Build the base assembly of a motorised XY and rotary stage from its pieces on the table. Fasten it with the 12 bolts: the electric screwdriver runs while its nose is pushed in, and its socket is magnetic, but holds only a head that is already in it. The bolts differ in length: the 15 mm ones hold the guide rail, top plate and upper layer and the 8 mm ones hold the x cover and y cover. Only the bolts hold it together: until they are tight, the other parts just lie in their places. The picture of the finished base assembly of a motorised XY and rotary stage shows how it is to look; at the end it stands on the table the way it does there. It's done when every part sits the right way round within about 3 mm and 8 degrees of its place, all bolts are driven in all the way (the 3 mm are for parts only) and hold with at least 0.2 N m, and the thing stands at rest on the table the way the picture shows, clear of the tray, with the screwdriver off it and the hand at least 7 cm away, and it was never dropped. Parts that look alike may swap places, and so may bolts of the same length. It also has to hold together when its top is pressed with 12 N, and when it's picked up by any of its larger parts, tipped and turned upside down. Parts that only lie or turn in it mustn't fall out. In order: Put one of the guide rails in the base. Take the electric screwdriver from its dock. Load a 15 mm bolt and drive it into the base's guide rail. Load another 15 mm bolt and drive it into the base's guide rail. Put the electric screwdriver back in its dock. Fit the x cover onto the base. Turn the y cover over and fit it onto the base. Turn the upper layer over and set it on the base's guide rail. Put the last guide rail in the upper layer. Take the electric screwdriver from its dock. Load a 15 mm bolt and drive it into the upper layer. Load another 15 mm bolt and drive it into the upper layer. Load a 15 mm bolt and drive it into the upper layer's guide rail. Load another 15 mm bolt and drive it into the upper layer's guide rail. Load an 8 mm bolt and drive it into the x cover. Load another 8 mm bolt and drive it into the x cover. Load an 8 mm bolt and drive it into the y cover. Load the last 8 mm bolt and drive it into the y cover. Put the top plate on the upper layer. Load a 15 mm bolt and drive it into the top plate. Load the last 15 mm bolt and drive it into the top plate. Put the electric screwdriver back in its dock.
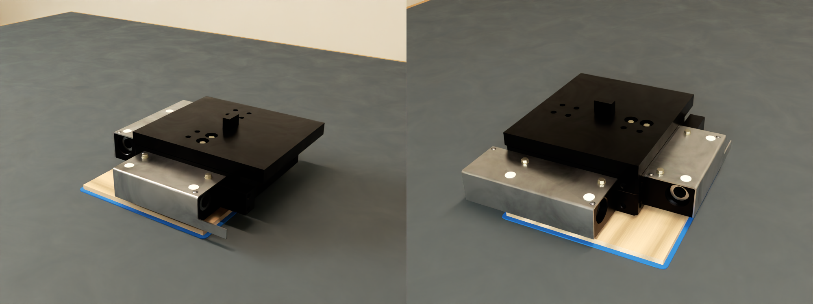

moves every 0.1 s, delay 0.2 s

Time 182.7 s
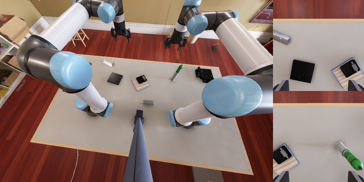C565 R570631397500600500599500488085 L471629417500600500599500488085

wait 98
R500500499 L500500499
R498502494 L500502492
R495504488 L501505483
R492506478 L504508470
R490509469 L506512458
R487512462 L506514451
R486513460 L505515450
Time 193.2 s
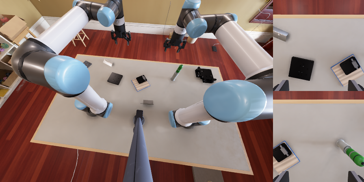C565 R568633391500600500599500488085 L472631409500600500599500488085

R487512462 L505514451
R489511465 L504513455
R492508474 L503509466
R494504483 L502505477
R497502492 L501502489
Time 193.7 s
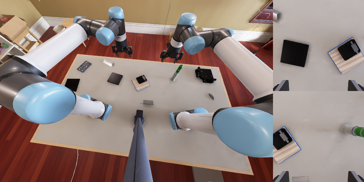C565 R561639371500600501599500488085 L475639383500600501599500488085

hold
hold
hold
hold
hold
hold
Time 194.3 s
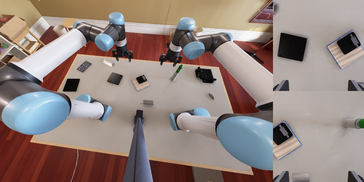C565 R560641366500600500599500488085 L476640377500600500599500488085

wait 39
R500500500500500500460
R505501502500502500460
R513501504500505500460
R525502508500510500472
R537504513500515500500
R543504516500518500500
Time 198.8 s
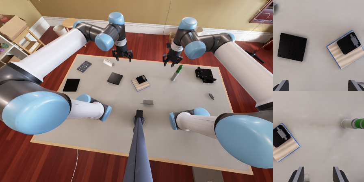C565 R564641368500600500598500483045 L476640377500600500599500488085

R545503517500519500500
R547503518500520499500
R547504517500520499500
R549504518500520499500
R550504519500519499500
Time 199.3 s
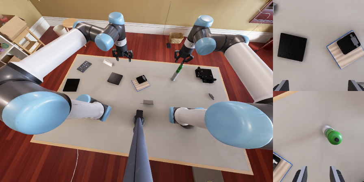C565 R588643377499600500587501450036 L476640377500600500599500488085

R549507519500519499500
R547511518500519499500
R544517517500518499500
R541521516500517499500
R540524516500517499500
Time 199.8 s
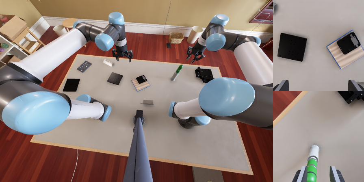C565 R614647387499600500563500422036 L476640377500600500599500488085

R540525516501516499500
R540527516501516499500
R539529515500516499500
R539530515500516499500
R538530515501516499500
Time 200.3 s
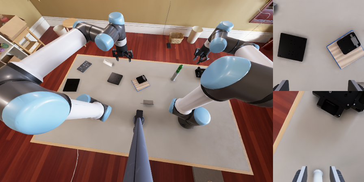C565 R636661395500600500536500407036 L476640377500600500599500488085

R537529515501516500500
R539529515500516500500
R539528515500515499500
R537528514501515499500
R529523511501512499500
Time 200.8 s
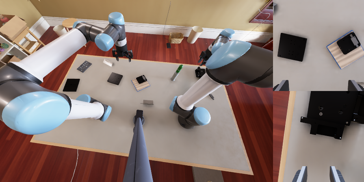C565 R658676403499600499506500400036 L476640377500600500599500488085

R519515508501508499500
R510508505501504499500
hold
hold
R500499500500500500500
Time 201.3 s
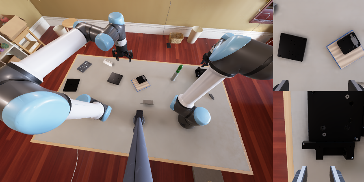C565 R669685408500600500490500401036 L476640377500600500599500488085

R500500500
hold
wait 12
R500501500
R500506500
R500514500
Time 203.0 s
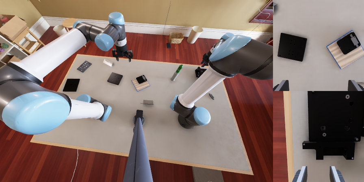C565 R669685408500600500490500401036 L476640377500600500599500488085

R500525499
R499532498
R499531498
R499527499
R499521499
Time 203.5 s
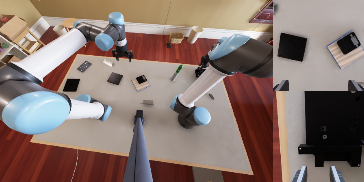C565 R669695407500600500490500401036 L476640377500600500599500488085

R499516500
R500510500
R500507500
hold
hold
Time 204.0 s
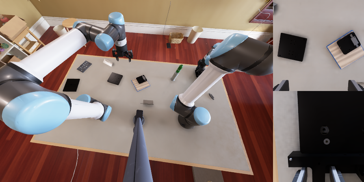C565 R669706407500600500490500401036 L476640377500600500599500488085

hold
R500500500
R500500500500499500464
hold
hold
hold
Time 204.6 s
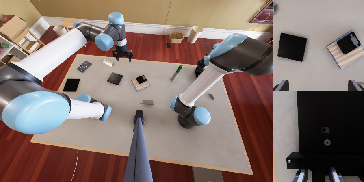C565 R669706407500600500490500400022 L476640377500600500599500488085

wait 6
R498500500
R495499498500497500500
R488499494500493500500
R481498489500489500500
R476498486500485500500
R473499482500482500500
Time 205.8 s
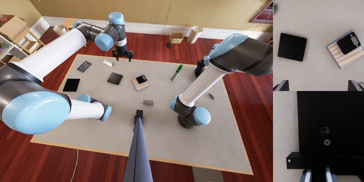C565 R667706406500600500496500400018 L476640377500600500599500488085

R473499479499481500500
R475499476500481500500
R477499474499481501500
R479499472499481501500
R481500471499482502500
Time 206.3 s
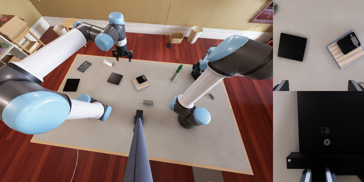C565 R654706396501600501530500405018 L476640377500600500599500488085

R484500472499482501500
R486500472499482500500
R486500469499482500500
R488500465499482500500
R492500465499482500500
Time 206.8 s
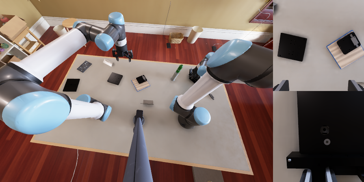C565 R645706381500600501563501422018 L476640377500600500599500488085

R495499466499483501500
R497500469499485500500
R498500475498488500500
R499500482499492500500
R500501489499496500500
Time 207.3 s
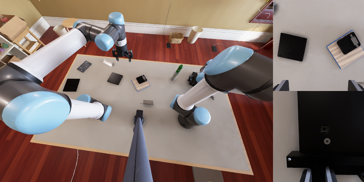C565 R642706364500600502586501449018 L476640377500600500599500488085

hold
R500500497499500500500
hold
hold
R499500498499501500518
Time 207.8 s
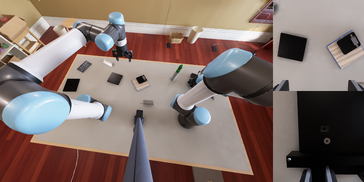C565 R642706360500600501591500457018 L476640377500600500599500488085

R499501499
R500501500
hold
hold
R500497500
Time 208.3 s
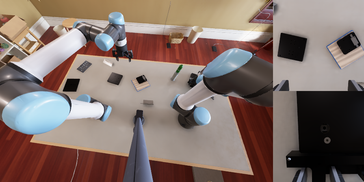C565 R642707359501600501590500457036 L476640377500600500599500488085

R500492500
R500482500
R500472500
R499463499
R499460499
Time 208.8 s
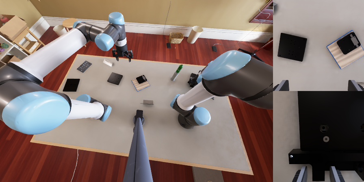C565 R642703359501600501590500457036 L476640377500600500599500488085

R499467499
R500479500
R501490500
hold
R500500500
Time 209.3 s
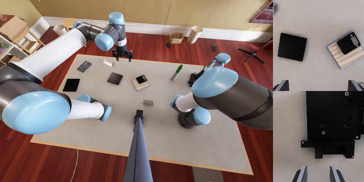C565 R641686359501600501590500457036 L476640377500600500599500488085

hold
hold
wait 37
R501500501500500500495
R506499503
R513499507
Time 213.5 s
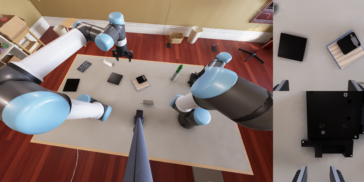C565 R641685359501600501590500457036 L476640377500600500599500488085

R525498514
R535498520
R541498524
R543499527500500500500
R543499527
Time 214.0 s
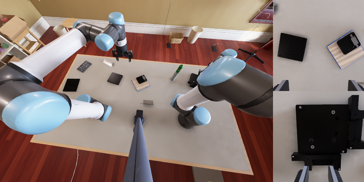C565 R654684366500600500590500457031 L476640377500600500599500488085

R542498527500499500500
R541497525
R538497522
R528498516
R518499510
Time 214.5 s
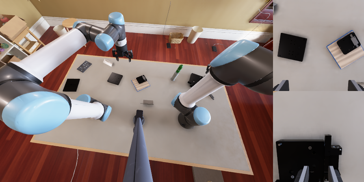C565 R677683380499600499591500458031 L476640377500600500599500488085

R509500505
hold
hold
hold
hold
hold
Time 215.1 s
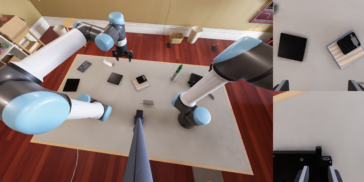C565 R684682384500600500591500458031 L476640377500600500599500488085

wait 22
R500503500
R500509500
R500518500
R500528500
R500532500
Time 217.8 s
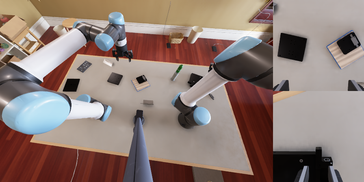C565 R684685384500600500591500458031 L476640377500600500599500488085

R499530500
R500524500
R500519500
R500513500
R500508500
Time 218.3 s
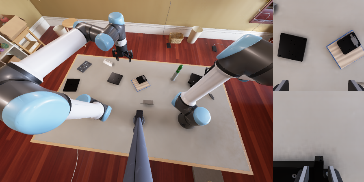C565 R684700384500600500591500458031 L476640377500600500599500488085

R500504499
hold
hold
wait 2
R500500500500500500469
hold
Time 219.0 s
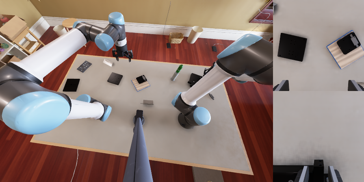C565 R684703384500600500591500458031 L476640377500600500599500488085

hold
hold
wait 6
R499500499 L502501499500500500460
R497500497500501500500 L508504498500502500460
R494499493500502500500 L517508496501504500460
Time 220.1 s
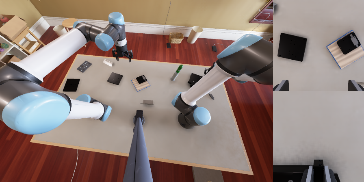C565 R684703384500600500591500458015 L476640377500600500599500488085

R489499488500504500500 L529512493502507499488
R484499484499505501500 L538516489502509499500
R481499481499506501500 L543519487502510499500
R480499479499506501500 L545519486503510499500
R479499479499506501500 L548519486503511498500
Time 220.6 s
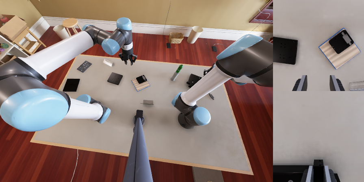C565 R680703380501600501588500453015 L488646374501600502598500479036

R480499480499506501500 L547519486502511498500
R478499480499507501500 L548520485502511498500
R477499481499507501500 L548520485503510497500
R476500482499506501500 L548519486503510497500
R476500483499506501500 L548519486502511497500
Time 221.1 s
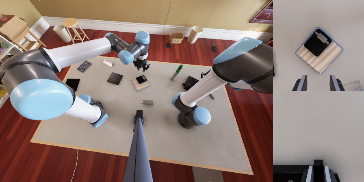C565 R669703369501600501581500441015 L513656366502600506592500460036

R476500484499506501500 L547521486502511497500
R476500485499506501500 L547521485502511497500
R475500485500506501500 L546520485502511498500
R474500486500506501500 L545519486502511498500
R474499487500507501500 L545520486502511497500
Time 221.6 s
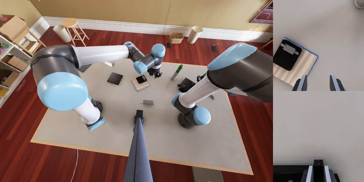C565 R657703360501600500573500432015 L539667358507599510582500442036

R475499488500507501500 L545519487502510497500
R473499487499506500500 L547520487502511497500
R473499487499506501500 L547521487502511497500
R477499490499505501500 L545519487502510497500
R482500493499504501500 L540516488502509497500
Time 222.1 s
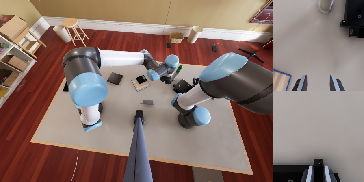C565 R643703353501600501563500423015 L564678351512599511569500427036

R487500495 L529512491501507497500
R492499498499501501500 L518507496500504497500
R495499499 L508503498
hold
L500500500
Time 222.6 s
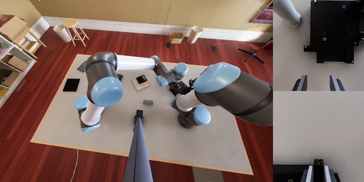C565 R635703349501600500557500418015 L582685346517598512558500418036

L500500500500500500500
hold
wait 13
L501502501
L501507502
L502514504
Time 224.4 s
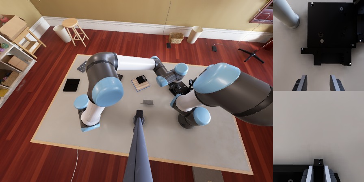C565 R635703349501600500557500418015 L582685345517598512557500418036

L504524505
L506531506
L506530506501501500500
L505524505
L504520503
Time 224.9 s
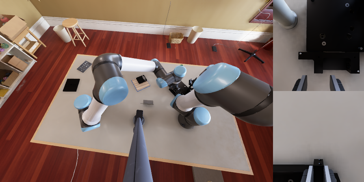C565 R635703349501600500557500418015 L584695347517598512557500418036

L503516502
L502511501
L502506501
L501503500
hold
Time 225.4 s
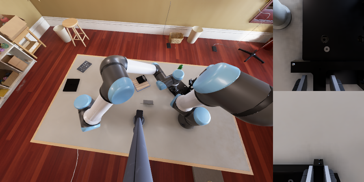C565 R635703349500600500557500418015 L586706349517598512557500418036

hold
hold
L500499500500500500464
hold
hold
hold
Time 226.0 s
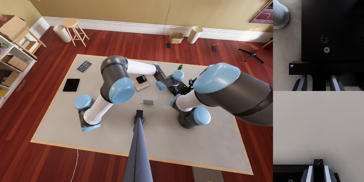C565 R635703349500600500557500418015 L586706349517598512557500418033

hold
hold
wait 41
R500498500 L500499501
R501496500 L500497501
R501491500 L500492501
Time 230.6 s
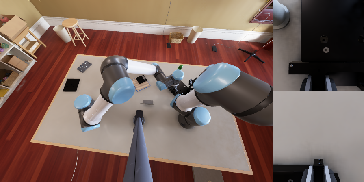C565 R634703349500600500557500418015 L586706349517598512557500418018

R500485500 L500486500500500500500
R501480500 L500480500
R501478500 L500478500
R501478500 L500478500
R501480500 L500480500
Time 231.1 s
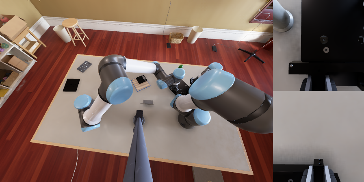C565 R635697349500600500557500418015 L586700349518598512557500418018

R501483500 L500483500
R501488500 L499487500
R501492500 L499492500
L500495500
hold
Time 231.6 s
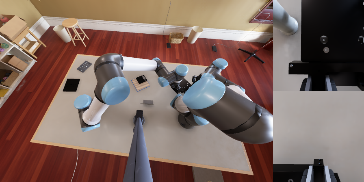C565 R635689349500600500557500418015 L586692349517598512557500418018

hold
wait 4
R500499499 L498499500
R496499498 L494498498
R490500495501500499500 L488498496
R484500492 L482498494500501500500
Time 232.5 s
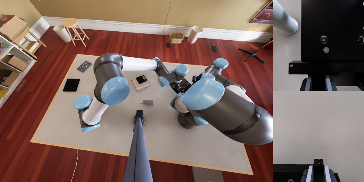C565 R634688349500600500557500418015 L586692349518598512557500418018

R478499489 L477498491
R472499486500500499500 L470497488
R468499484 L466497487500501501500
R466500483500501499500 L465498486500502501500
R465500483 L464499485
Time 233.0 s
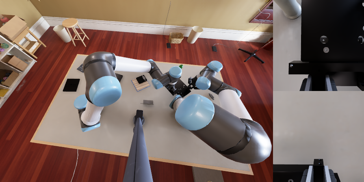C565 R622689343500600500556500417015 L574691344518598512556500417018

R467500484500500500500 L466498486500501501500
R468499484500501500500 L468498487499502501500
R467498484 L467498487
R466497484500500500500 L465499487500501501500
R466498484500500500500 L466499487500501501500
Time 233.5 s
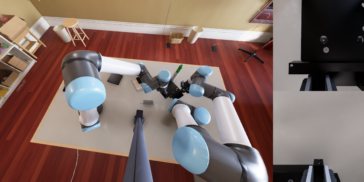C565 R604689334501600501553500415015 L556691336519598511553500415018

R468499486500500501500 L467500489500501501500
R467499488499500501500 L467499491500501502500
R467499492499500501500 L467499495500501502500
R468499501500500501500 L468499503500501501500
R470500511500500501500 L470499513500501501500
